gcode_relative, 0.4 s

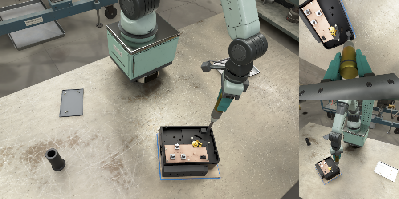R 466 2 242, 7 -2 -100, -70 71 -6, 33. Camera 662 -489 829, -46 40 -80, 57 82 8

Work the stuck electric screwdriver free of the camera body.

G91 G1 X-0.1 Y0.1 Z-0.5 A0.0 B-0.2 C0.0 S0.0
